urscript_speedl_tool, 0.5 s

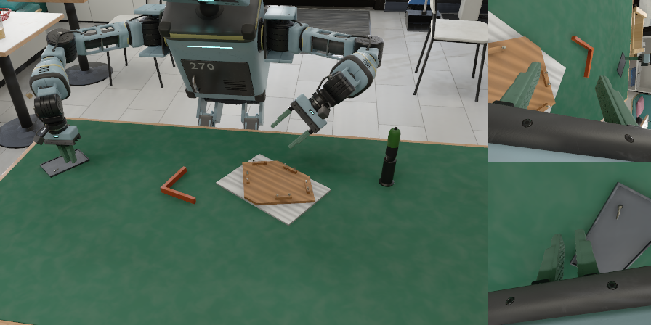R -629 934 1344, 8 100 0, -97 8 21, 15. L 89 769 1199, -76 61 -19, -64 -67 38, 69. Base. Camera 1752, -2 59 81, 100 4 0

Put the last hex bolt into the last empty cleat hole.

speedl(in_tool([0.008, 0.115, 0.038, -0.14, 0.05, 0.37]), a=5) # right
rq_move(229) # right
speedl(in_tool([0.000, 0.000, 0.000, 0.00, 0.00, 0.00]), a=5) # left
rq_move(95) # left
set_base([0.000, 0.000, 0.000])
